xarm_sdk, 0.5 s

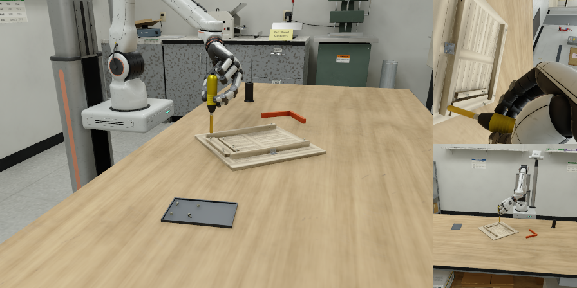R 514 -257 909, -24 -74 -63, 97 -20 -14, 25, tips 22 41 177, 33 90 178, 9 85 178, -15 62 79, -32 59 72. Base. Camera 857 -1341 1167, -28 90 -34, 96 29 -1
arm.set_servo_cartesian([513.6, -257.1, 909.3, -167.8, 49.7, 87.7])
arm.set_gripper_position(156)
arm.move_thumb(22.4, 41.1, 176.7)
arm.move_index(33.3, 89.6, 177.8)
arm.move_middle(9.2, 85.2, 177.9)
arm.move_ring(-14.8, 61.5, 79.5)
arm.move_little(-31.5, 59.2, 72.1)
base.move(0.0, 0.0, 0.0)

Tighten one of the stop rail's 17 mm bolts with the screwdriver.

arm.set_servo_cartesian([538.2, -277.6, 901.2, -153.1, 38.4, 97.7])
arm.set_gripper_position(65)
arm.move_thumb(24.2, 54.5, 173.7)
arm.move_index(32.3, 83.5, 176.7)
arm.move_middle(9.0, 81.8, 176.3)
arm.move_ring(-15.1, 61.6, 79.2)
arm.move_little(-30.8, 59.2, 72.0)
base.move(-0.1, 0.1, 0.0)
